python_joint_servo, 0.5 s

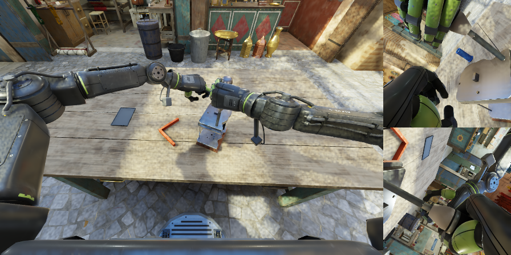R joints 89 57 -91 133 20 -42 -9, 507 -101 294, 96 -4 -27, 2 100 -6, 0, tips 15 42 123, 21 49 125, 6 43 122, -12 47 121, -27 46 107. L joints 95 27 -100 83 124 -27 -53, 571 -40 214, 33 -30 -90, -7 94 -34, 5, tips 18 -33 107, 18 -61 108, 6 -44 74, -10 -40 66, -21 -39 60. Torso joints 378. Base. Head 0 50. Camera 100 -1 583, 64 0 -77, 0 -100 0
right.servo_j([1.550, 1.000, -1.581, 2.324, 0.343, -0.730, -0.157])
right.gripper.move(0.000)
right.move_thumb(0.015, 0.042, 0.123)
right.move_index(0.021, 0.049, 0.125)
right.move_middle(0.006, 0.043, 0.122)
right.move_ring(-0.012, 0.047, 0.121)
right.move_little(-0.027, 0.046, 0.107)
left.servo_j([1.653, 0.477, -1.754, 1.454, 2.157, -0.464, -0.917])
left.gripper.move(0.005)
left.move_thumb(0.018, -0.033, 0.107)
left.move_index(0.018, -0.061, 0.108)
left.move_middle(0.006, -0.044, 0.074)
left.move_ring(-0.010, -0.040, 0.066)
left.move_little(-0.021, -0.039, 0.060)
torso.move(0.378)
base.move(0.000, 0.000, 0.000)
head.move(0.001, 0.872)

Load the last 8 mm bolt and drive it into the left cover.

right.servo_j([1.537, 1.000, -1.583, 2.321, 0.330, -0.726, -0.155])
right.move_thumb(0.016, 0.065, 0.113)
right.move_index(0.019, 0.028, 0.114)
right.move_middle(0.005, 0.040, 0.120)
right.move_little(-0.029, 0.045, 0.107)
left.servo_j([1.652, 0.476, -1.753, 1.452, 2.158, -0.465, -0.918])
left.move_thumb(0.018, -0.033, 0.106)
left.move_index(0.019, -0.061, 0.108)
